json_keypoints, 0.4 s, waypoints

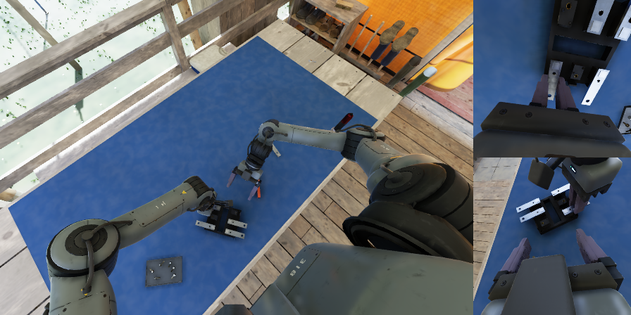R 307 -159 110, -19 72 -67, 97 26 0, 94. L 354 -25 48, 0 0 -100, -53 85 0, 19. Base. Head -43 69. Camera 201 -38 903, 26 -25 -93, -69 -73 0
{"right": {"points": [330.0, -245.0, 189.7, 251.8, -173.4, 109.8, 361.4, -143.8, 109.8]}, "left": {"points": [353.7, -25.1, 168.1, 343.5, -8.7, 48.0, 364.1, -42.1, 48.1]}, "base": [0.0, 0.0, 0.000], "head": [-0.759, 1.200]}

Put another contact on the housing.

{"right": {"points": [330.1, -244.7, 190.1, 251.8, -173.3, 110.2, 361.4, -143.6, 109.9]}, "left": {"points": [353.7, -25.0, 167.2, 340.3, -3.5, 47.2, 367.2, -47.1, 47.3]}}
